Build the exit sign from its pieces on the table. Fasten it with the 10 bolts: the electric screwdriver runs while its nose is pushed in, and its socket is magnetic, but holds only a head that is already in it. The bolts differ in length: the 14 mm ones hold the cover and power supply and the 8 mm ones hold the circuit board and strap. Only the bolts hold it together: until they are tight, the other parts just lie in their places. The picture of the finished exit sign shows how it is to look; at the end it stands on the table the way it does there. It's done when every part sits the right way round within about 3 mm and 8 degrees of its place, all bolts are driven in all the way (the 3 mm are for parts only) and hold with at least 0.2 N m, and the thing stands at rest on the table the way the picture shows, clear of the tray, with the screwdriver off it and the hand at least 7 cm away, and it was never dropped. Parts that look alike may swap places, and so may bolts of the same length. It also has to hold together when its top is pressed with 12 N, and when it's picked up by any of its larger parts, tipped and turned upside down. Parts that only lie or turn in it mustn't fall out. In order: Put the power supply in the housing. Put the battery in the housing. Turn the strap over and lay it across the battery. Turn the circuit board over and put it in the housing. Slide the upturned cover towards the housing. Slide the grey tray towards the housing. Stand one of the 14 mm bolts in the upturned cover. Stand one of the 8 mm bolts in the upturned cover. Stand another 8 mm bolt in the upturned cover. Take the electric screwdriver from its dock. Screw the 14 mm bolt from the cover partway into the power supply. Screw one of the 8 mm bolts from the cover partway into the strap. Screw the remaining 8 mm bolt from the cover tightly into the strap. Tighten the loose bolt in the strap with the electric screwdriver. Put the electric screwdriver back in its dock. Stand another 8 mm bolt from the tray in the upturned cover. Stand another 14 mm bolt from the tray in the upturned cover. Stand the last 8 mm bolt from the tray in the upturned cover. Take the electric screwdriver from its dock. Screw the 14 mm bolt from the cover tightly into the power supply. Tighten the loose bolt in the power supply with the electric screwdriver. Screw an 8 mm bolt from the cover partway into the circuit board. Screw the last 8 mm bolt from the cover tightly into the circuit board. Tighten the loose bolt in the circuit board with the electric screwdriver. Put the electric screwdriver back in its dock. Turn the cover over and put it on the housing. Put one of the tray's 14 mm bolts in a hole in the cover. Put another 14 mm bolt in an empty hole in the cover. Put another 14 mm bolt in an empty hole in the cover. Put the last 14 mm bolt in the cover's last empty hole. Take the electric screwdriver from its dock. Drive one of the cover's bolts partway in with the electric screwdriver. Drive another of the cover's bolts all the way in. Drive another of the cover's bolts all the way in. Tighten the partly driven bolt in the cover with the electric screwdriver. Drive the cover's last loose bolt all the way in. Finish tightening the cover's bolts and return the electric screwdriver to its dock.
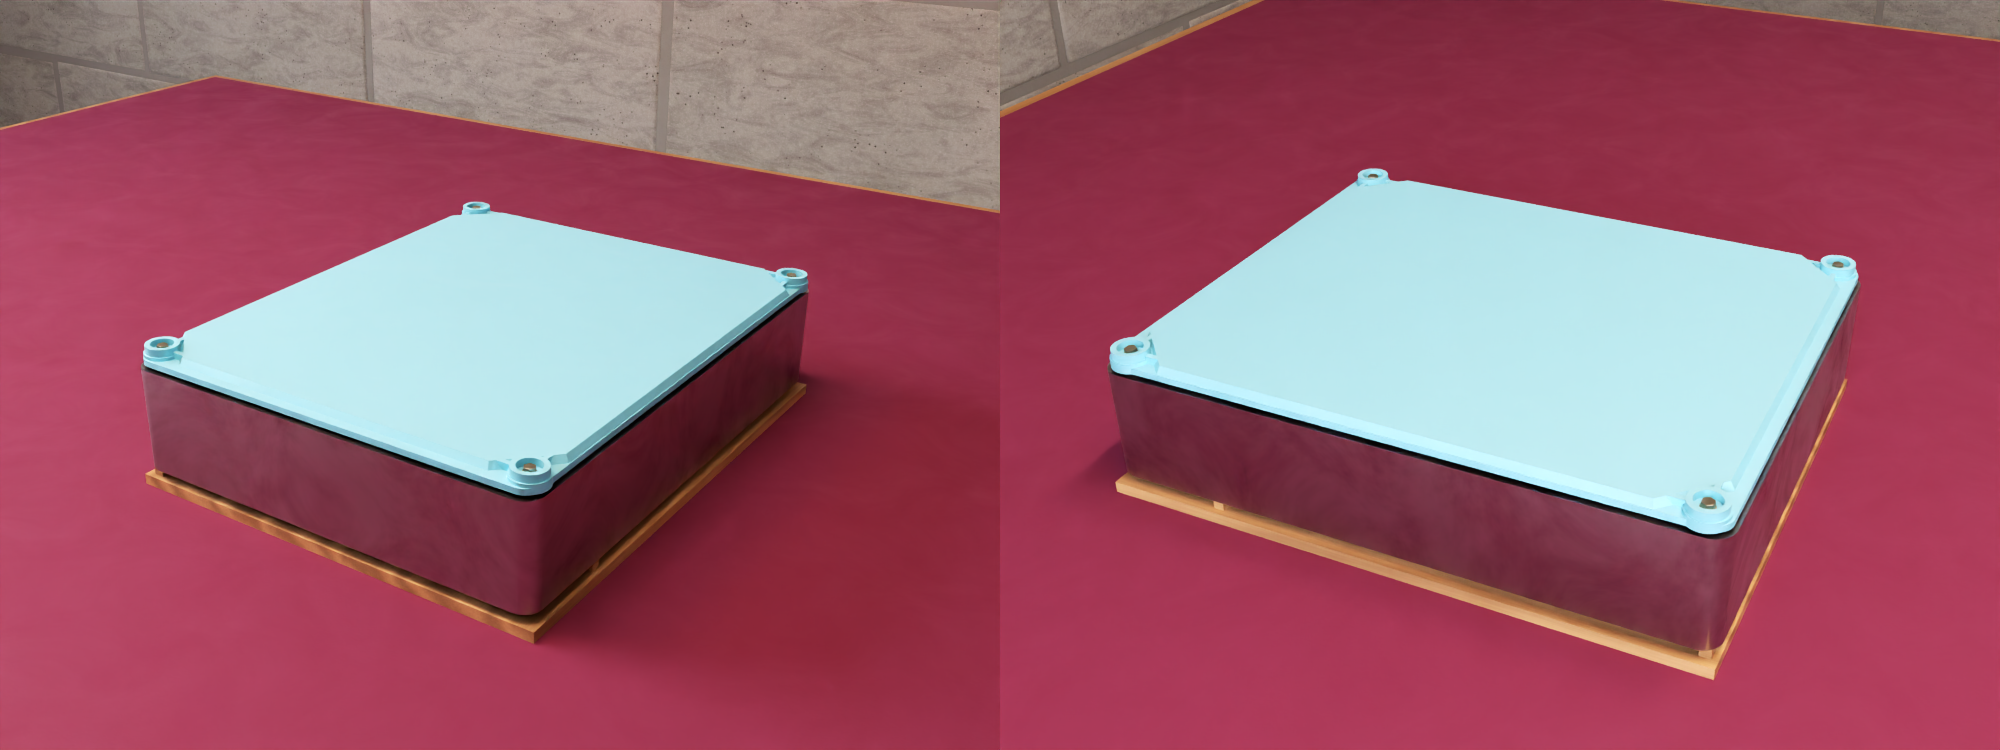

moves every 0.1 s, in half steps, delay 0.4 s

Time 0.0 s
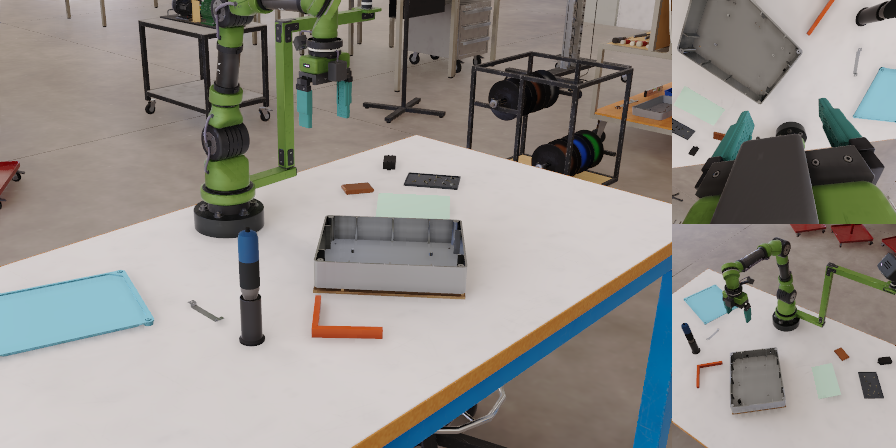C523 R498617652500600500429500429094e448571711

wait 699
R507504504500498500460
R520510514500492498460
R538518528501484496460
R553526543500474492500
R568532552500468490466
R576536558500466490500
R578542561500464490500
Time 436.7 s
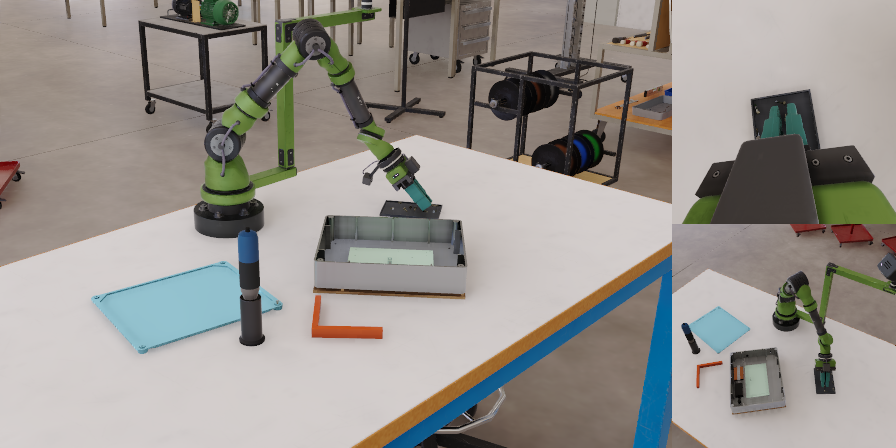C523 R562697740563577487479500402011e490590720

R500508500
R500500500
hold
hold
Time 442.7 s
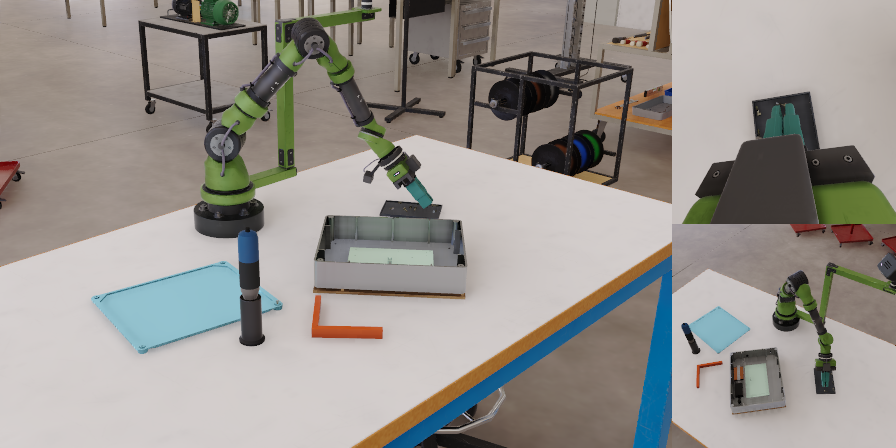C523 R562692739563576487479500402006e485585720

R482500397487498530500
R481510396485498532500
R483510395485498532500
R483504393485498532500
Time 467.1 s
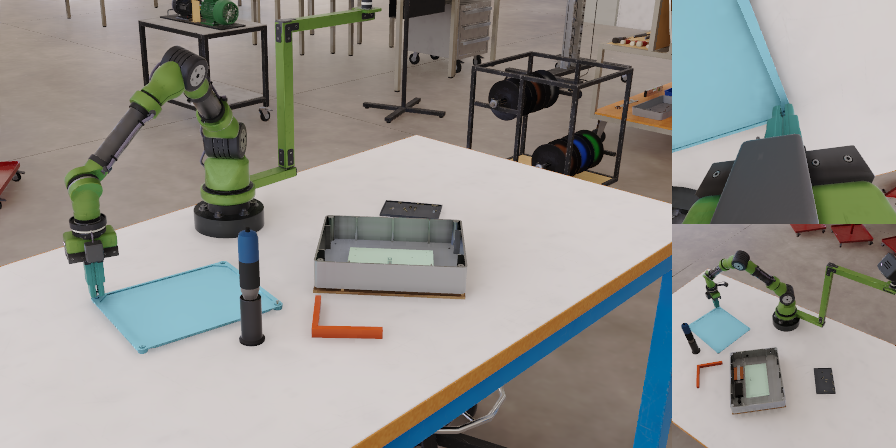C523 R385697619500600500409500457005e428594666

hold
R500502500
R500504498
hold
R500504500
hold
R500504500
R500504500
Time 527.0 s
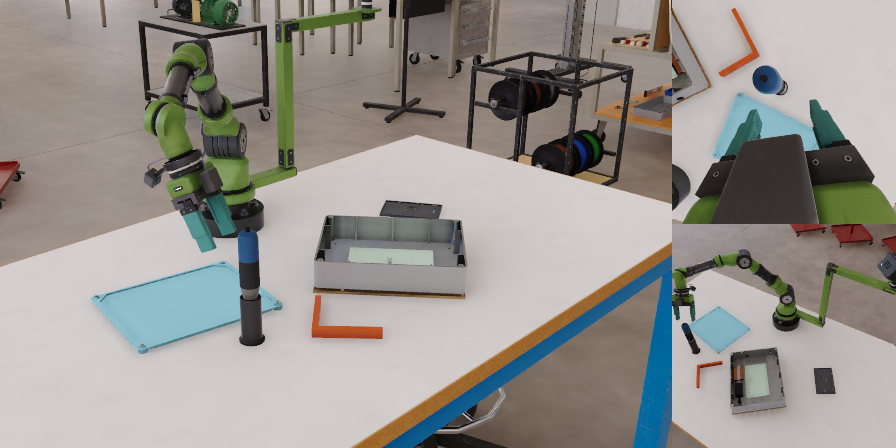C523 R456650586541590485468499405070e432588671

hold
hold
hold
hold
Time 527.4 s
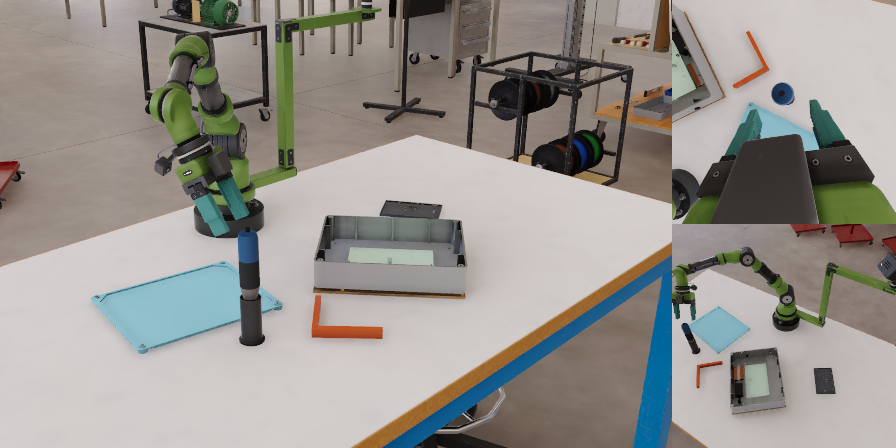C523 R459646587544589484467500406070e433587673

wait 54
R502504500500500500488
R507518496
R515534492
R521546493
R525550492
R527552492
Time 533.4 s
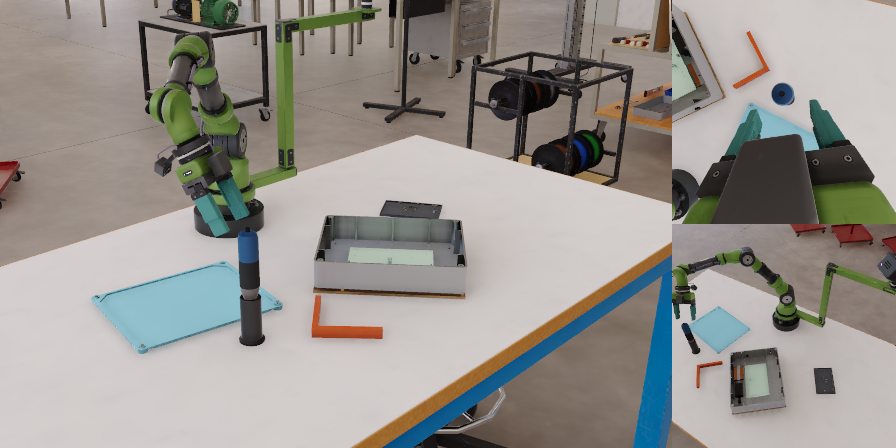C523 R459646587544588484467499406070e433587673

R527550492
R523542492
R517530494
R509514496
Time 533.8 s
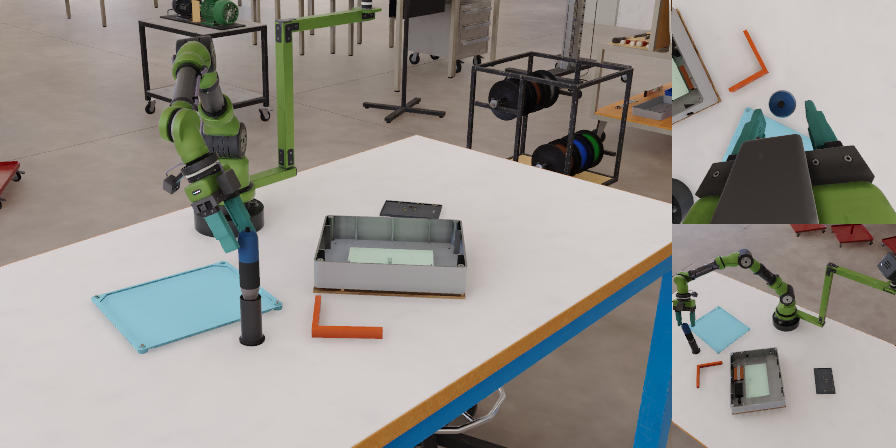C523 R464656585544588484467500406058e434590669

hold
hold
hold
hold
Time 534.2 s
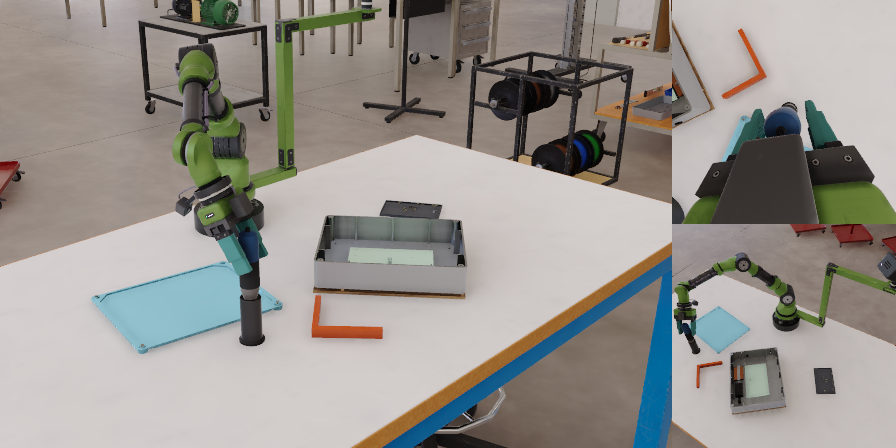C523 R468664584544588484467500406058e435592667

R500500500500500500460
R500500500500500500460
R500500500500500500460
R500500500500500500460
R500500500500500500460
hold
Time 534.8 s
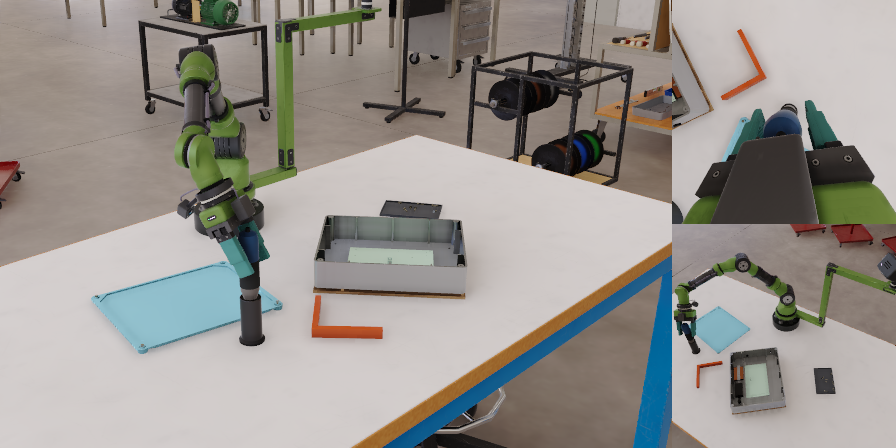C523 R468665584544588484467500406056e435592667

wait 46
R500498500
R498486500
R498468499
R498446499
R500434500
R500428500
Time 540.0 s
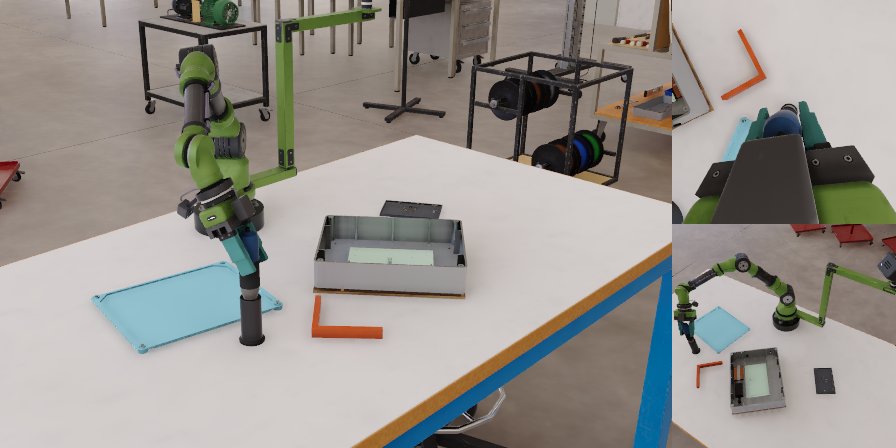C523 R468664584544588484467500406042e435592667

R500430500
R502434500
R505436505
R509452520500498500500
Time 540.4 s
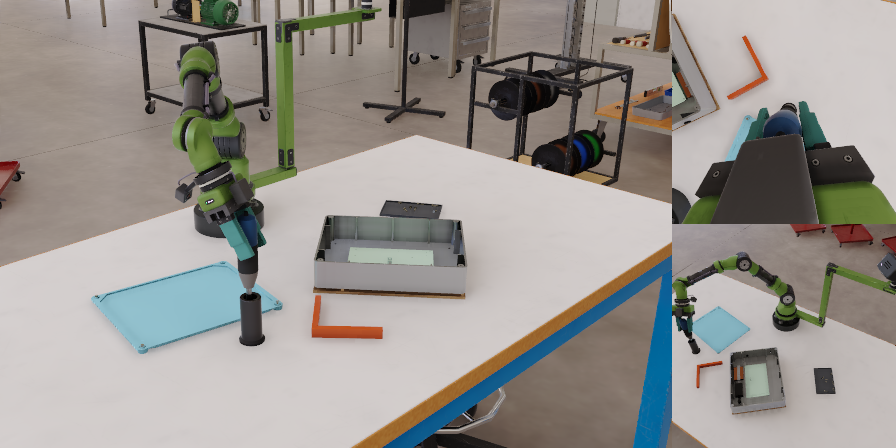C523 R468653583544589484467500406042e436590669

R516474539500496500500
R525506562500496500500
R531530579500494500500
R533544587502494500500
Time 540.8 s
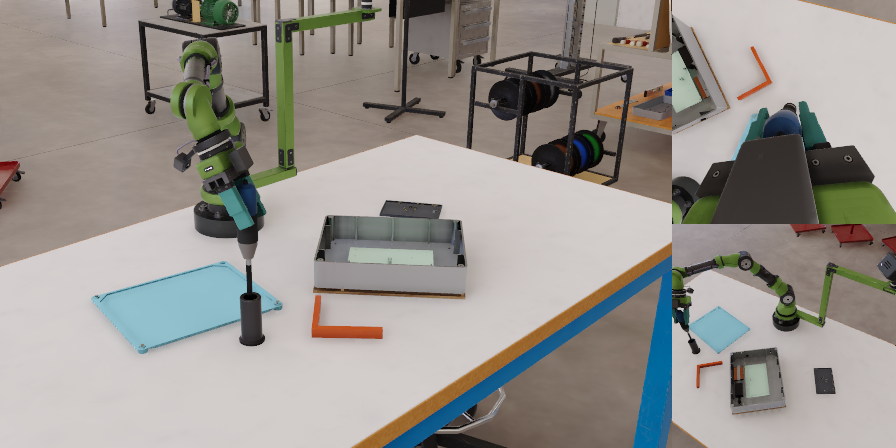C523 R469639584544589484467499406042e437588672

R531546585502494500500
R526548574500494500500
R516550558
R508542533
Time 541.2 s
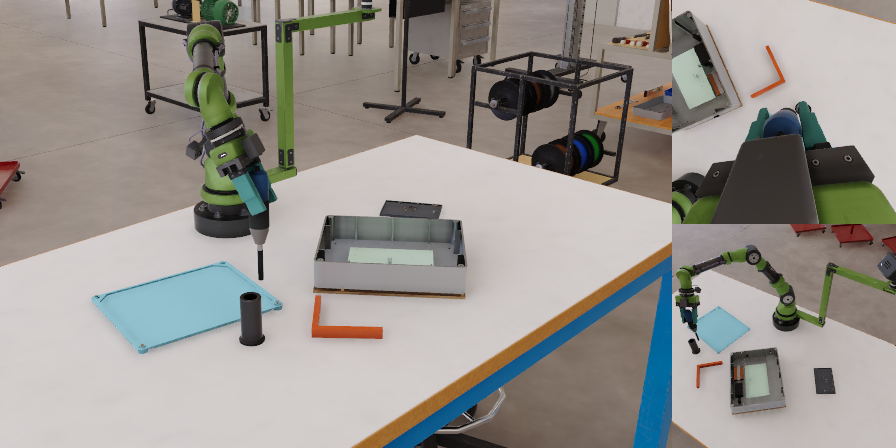C523 R474643599544588486471499404042e438579685

R502530510502498500500
R502516500
hold
hold
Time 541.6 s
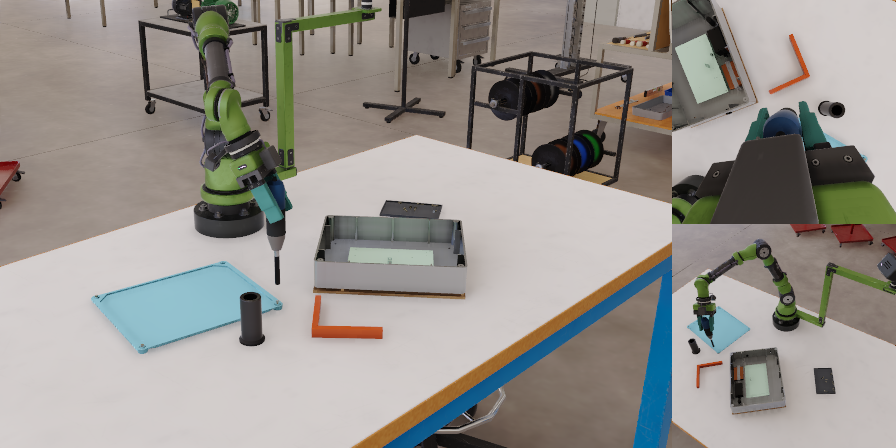C523 R479654613545588487473499404042e439576692

hold
hold
hold
hold
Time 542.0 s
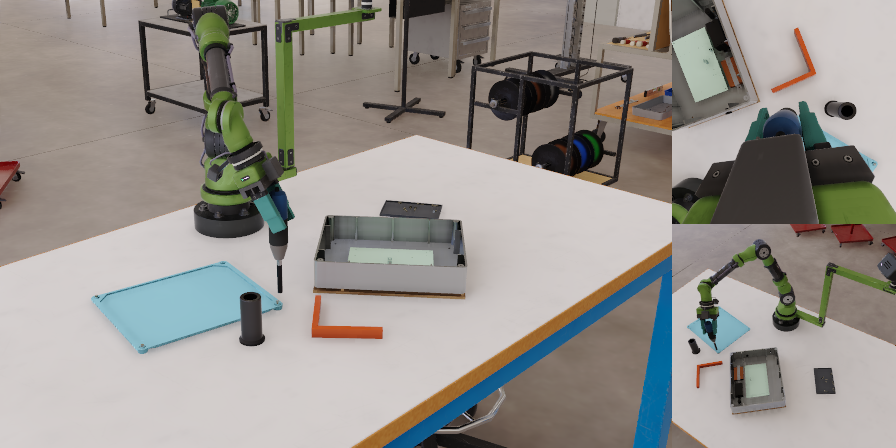C523 R480657613545588488474500403042e439576690

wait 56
R498498500
R498506500
R496514501
R495516503
R495514503
R497508503
hold
hold
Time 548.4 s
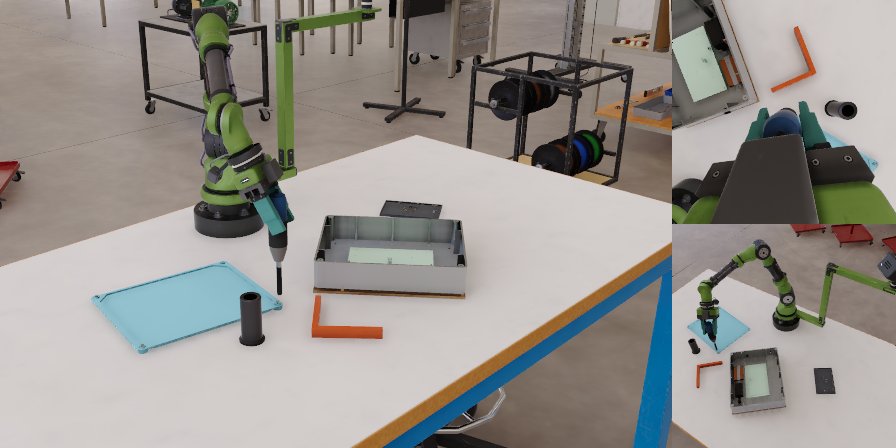C523 R479659613545588488474500403042e438577690

hold
hold
hold
hold
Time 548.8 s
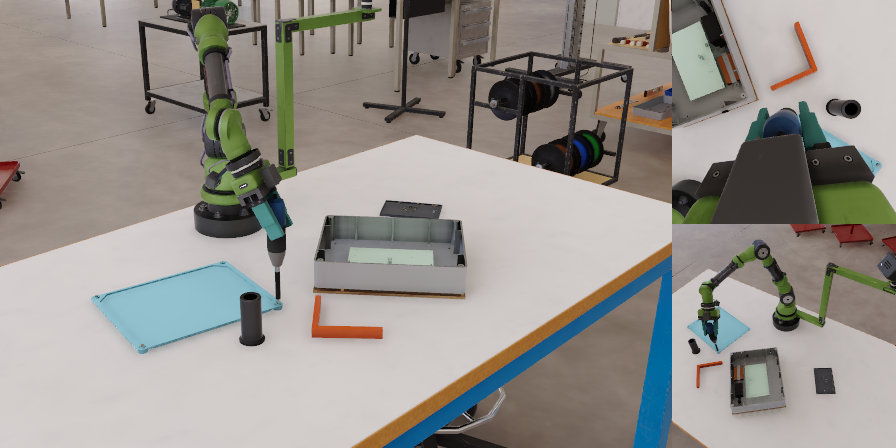C523 R479661614545588488474500403042e438577690

R500502500
R498506499
R498508499
R498506500
R499506502
R499508502
R499508502
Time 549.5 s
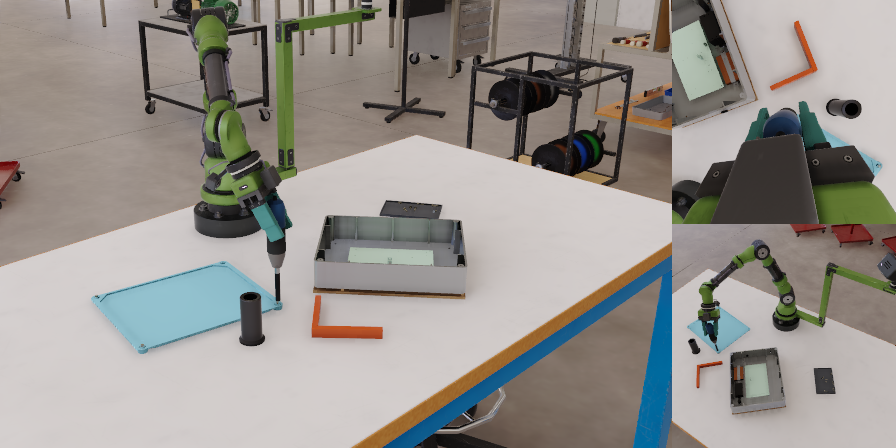C523 R478662614545588488474500403042e438577689

R500510502
R500512502
R500512502
hold
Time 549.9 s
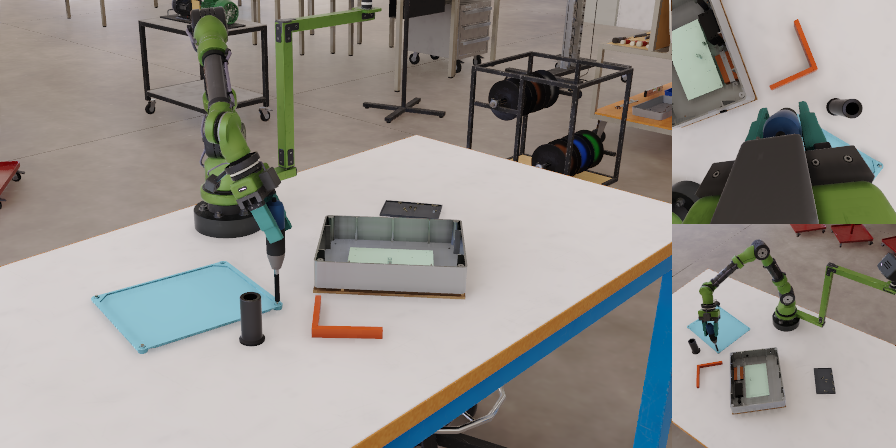C523 R478662614545588488474500403042e438577689

hold
hold
hold
hold
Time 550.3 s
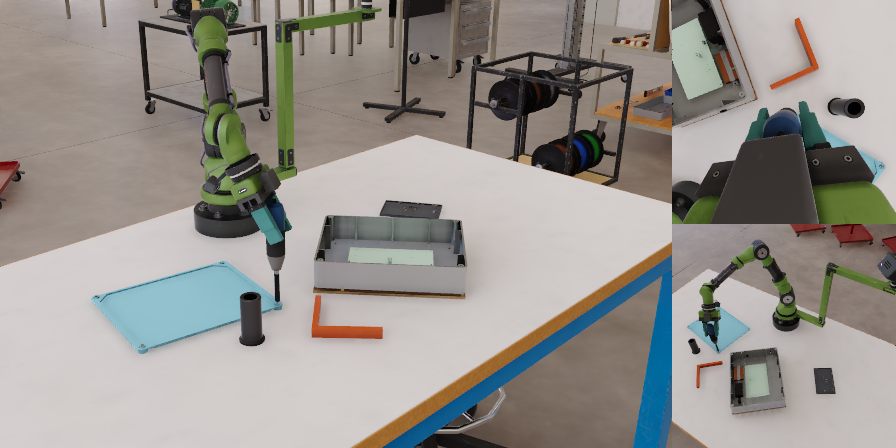C523 R478663614546588488474500403042e438577689

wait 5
R498504499
R499498496
R500492498
R500488500
R500484500
R500478500
R498476500
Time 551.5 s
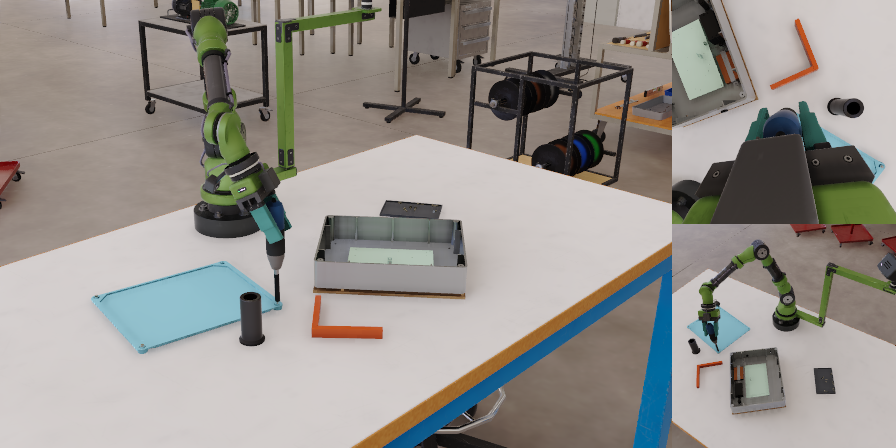C523 R478662614546588488474501403042e438577689

R498476500
R500480500
R500486500
hold
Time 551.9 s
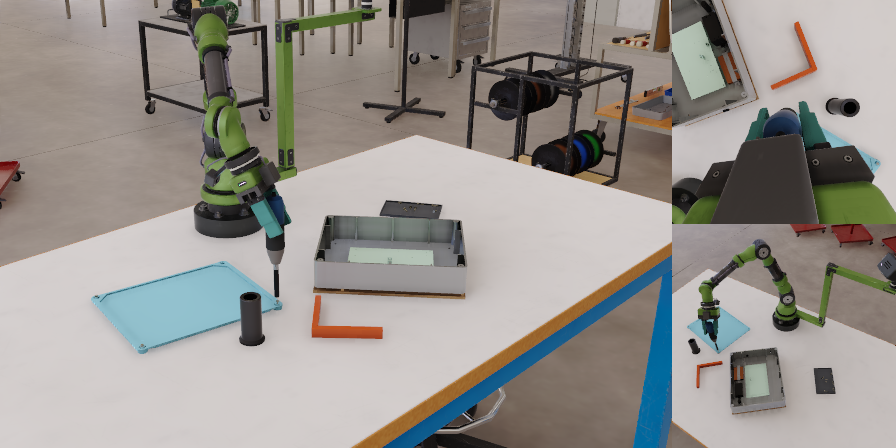C523 R478658614545588488474500403042e438576691

hold
hold
hold
hold
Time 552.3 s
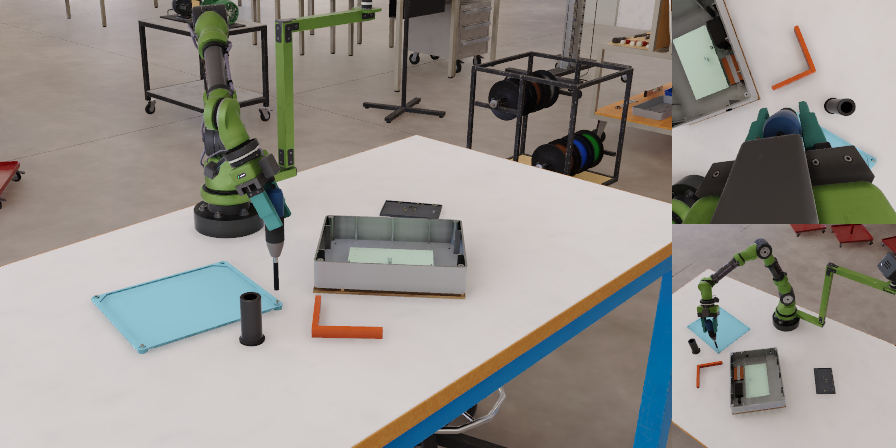C523 R478656614545588488474500403042e438576692

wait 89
R500500502498500500500
R503504505495500503500
R506508509493500504500
R505510511491500504500
R503510514490500502500
R505510513490500502500
R505510513491500504500
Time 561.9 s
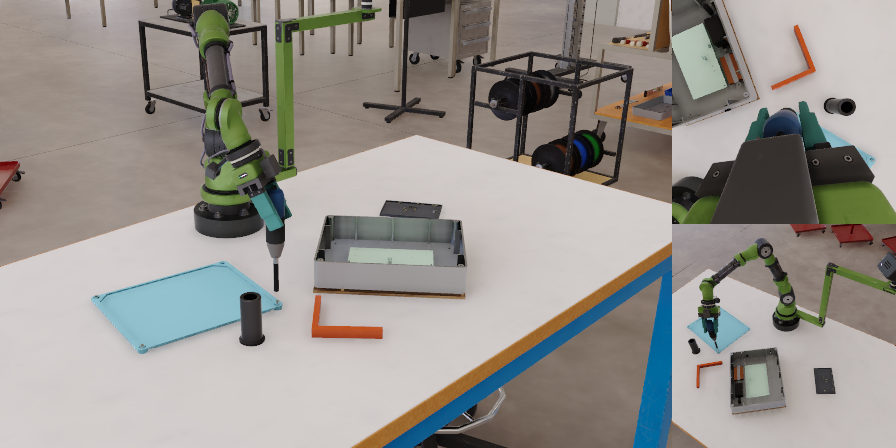C523 R479657615544589485474496403042e439575694

R503508514493500504500
R500506510495500503500
hold
hold
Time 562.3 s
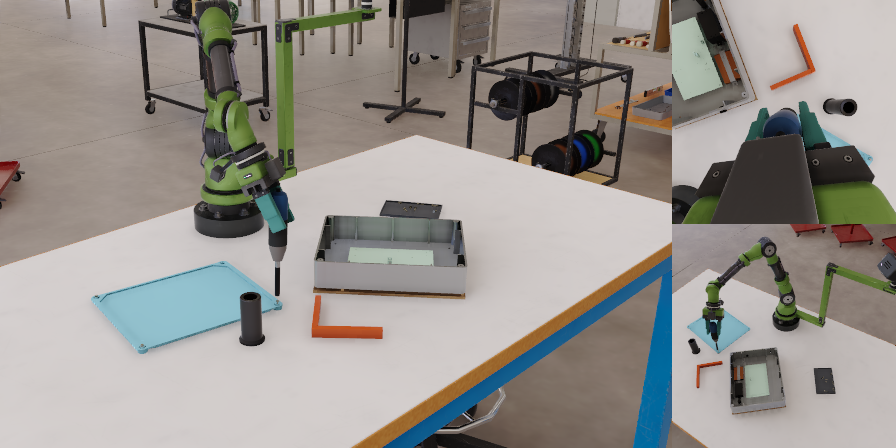C523 R480660618541588478474488404042e440574698

hold
hold
hold
hold
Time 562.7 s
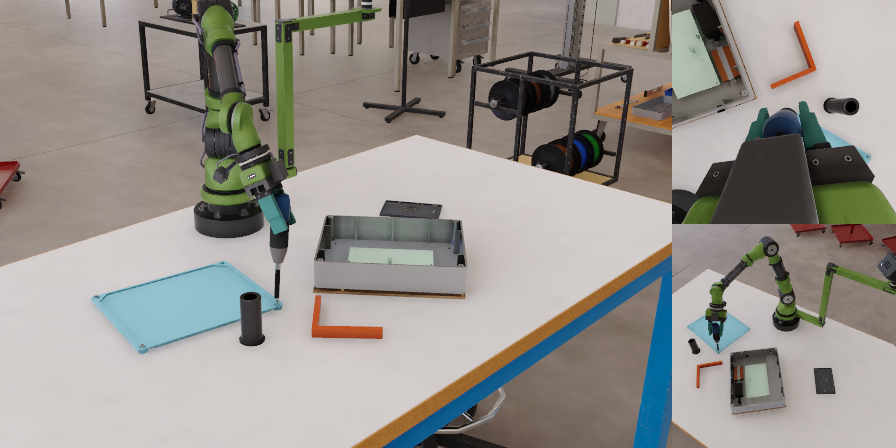C523 R480661619540588476475486404042e440573699

R500500500
R502504500
R502508500
R502508500
R502508500
R500508500
R500510500500500498500
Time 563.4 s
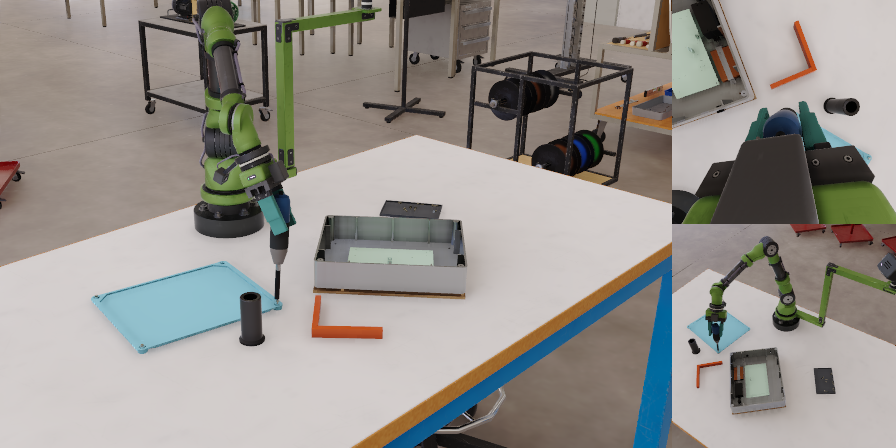C523 R480662619540588476474486404042e440574698

R500510500
R500512502
R499512502
hold
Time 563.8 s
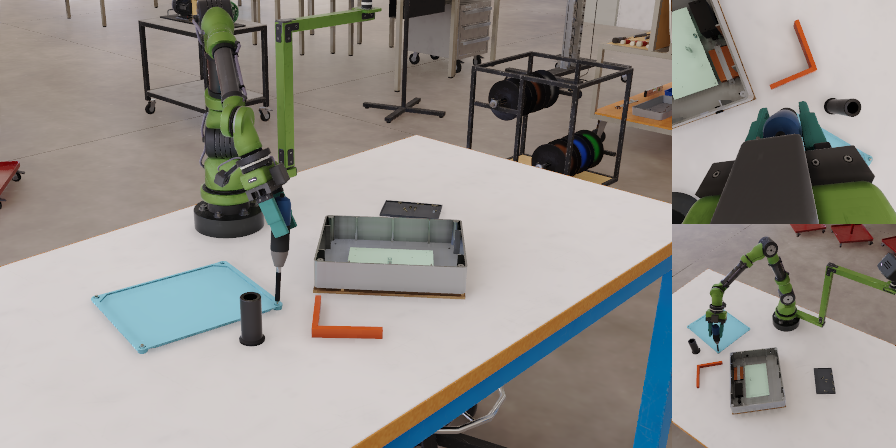C523 R480663619540588476474485404042e440574698

hold
hold
hold
hold
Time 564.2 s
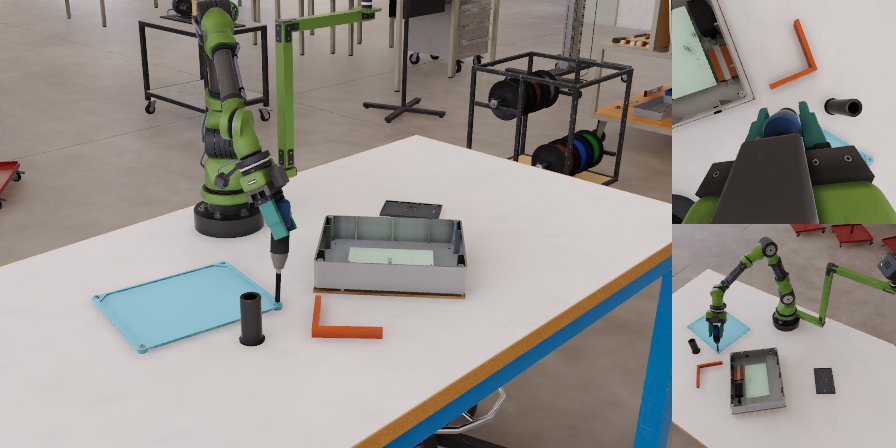C523 R480664619540588475474485405042e440574698

hold
R500510502
hold
hold
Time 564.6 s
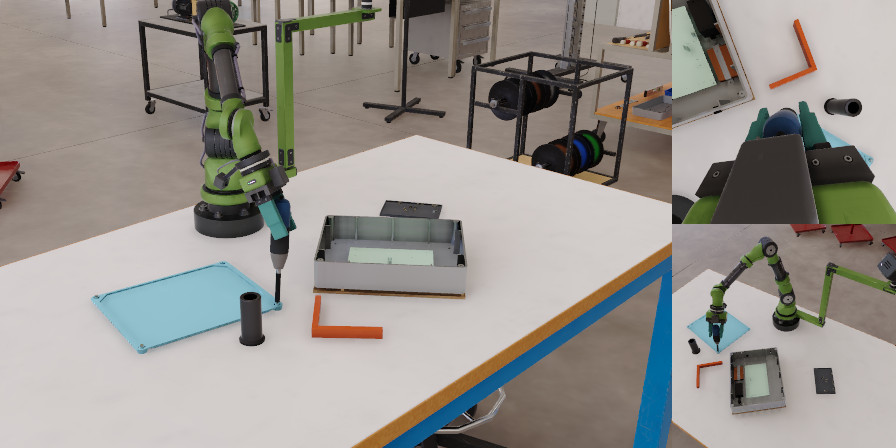C523 R480664619540588475474485405042e440574698

hold
R500506502
R500502502
R500496500
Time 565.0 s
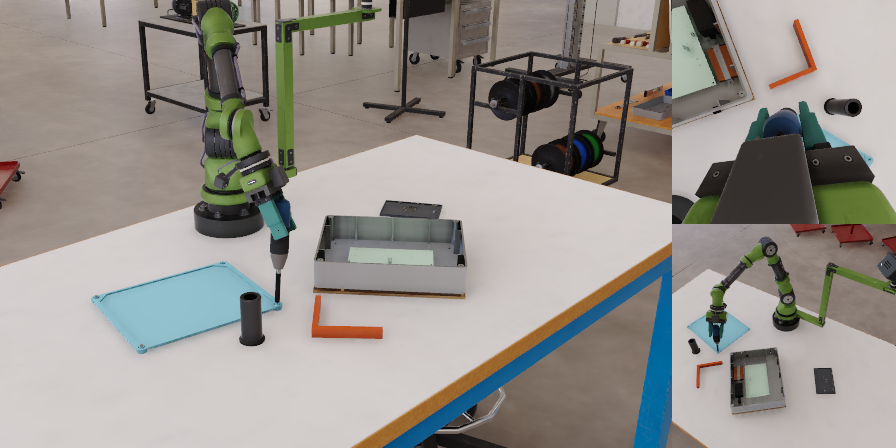C523 R480664619540588475474484405042e440574698

R502490500
R502486501
R503480503
R501476504
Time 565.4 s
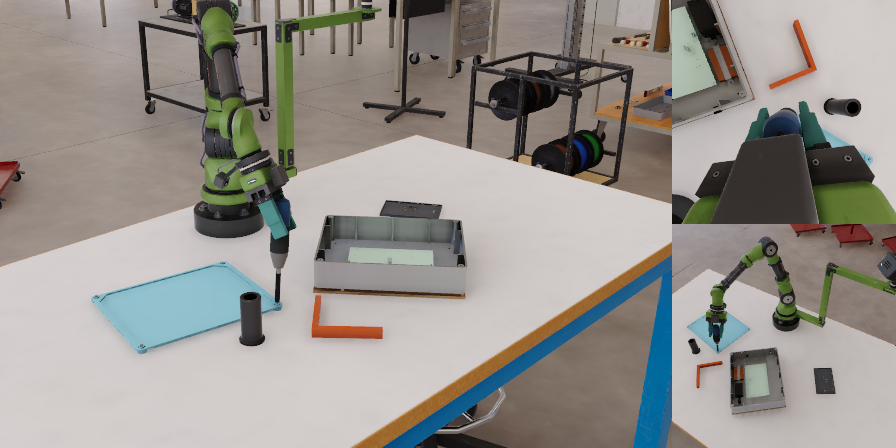C523 R480663619540588475475485404042e440574698

R499476502
R497478503
R499484502
R500488502
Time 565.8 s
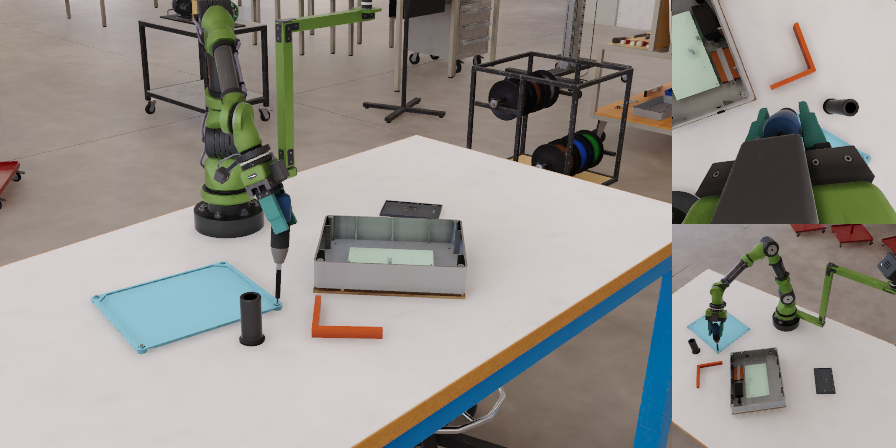C523 R480660619540588476474485404042e440573700

hold
hold
hold
hold
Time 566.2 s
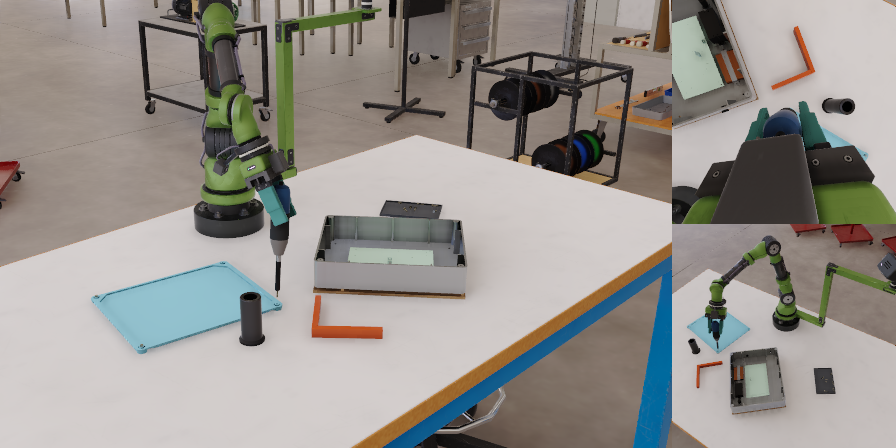C523 R480656620541588476474486404042e440573702

hold
hold
hold
hold
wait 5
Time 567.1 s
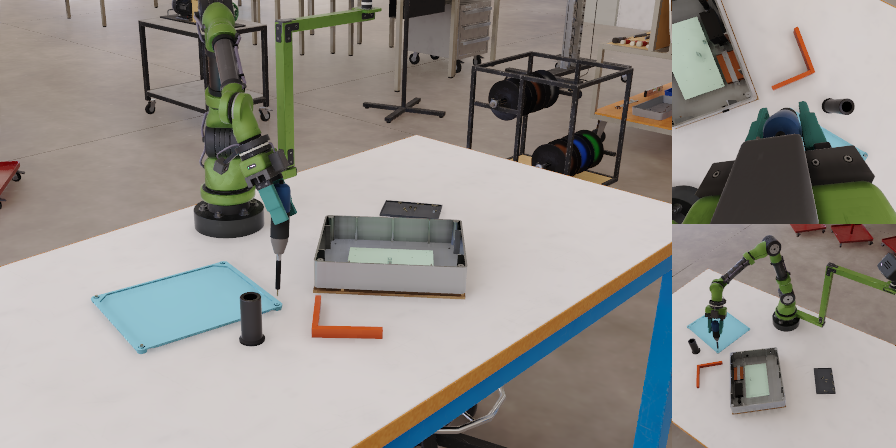C523 R480656620541588476474486404042e440573702

hold
hold
hold
hold
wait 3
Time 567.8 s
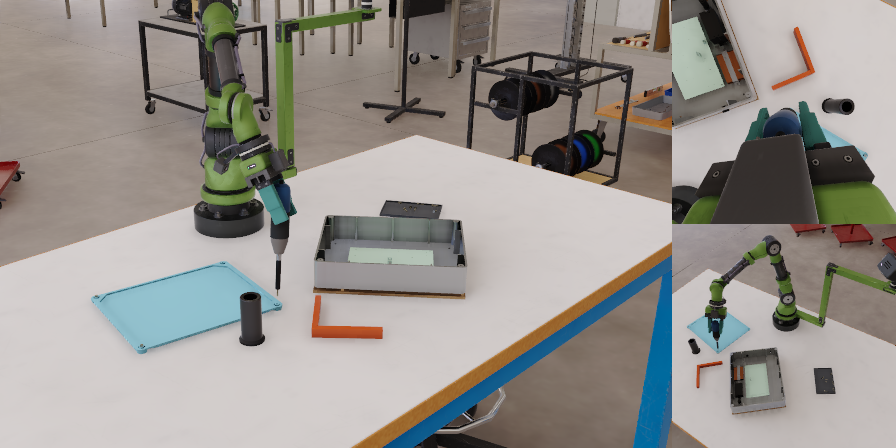C523 R480656620541588476474486404042e440573702

hold
hold
hold
hold
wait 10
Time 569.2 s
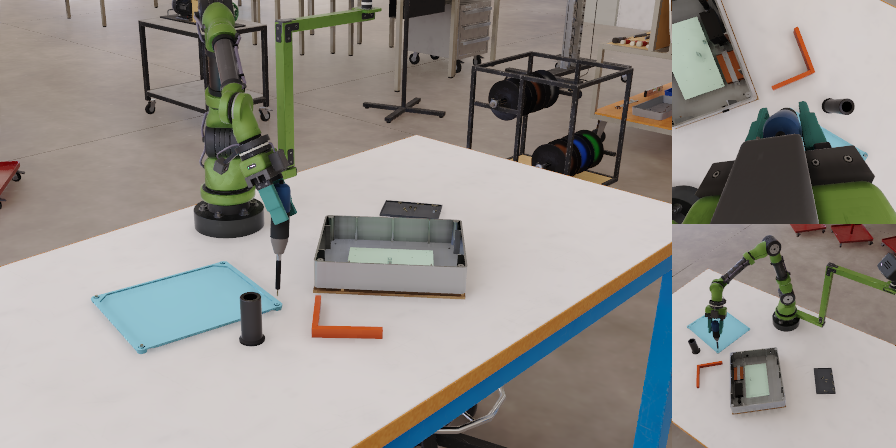C523 R480656620541588476474486404042e440573702

hold
hold
hold
hold
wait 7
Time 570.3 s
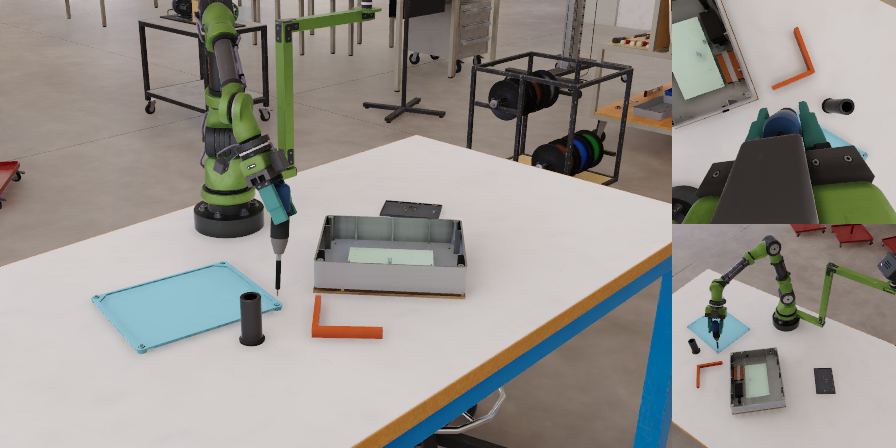C523 R480656620541588476474486404042e440573702

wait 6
R500486502
R502470501
R502446500
R502426500
R520420506500500500500
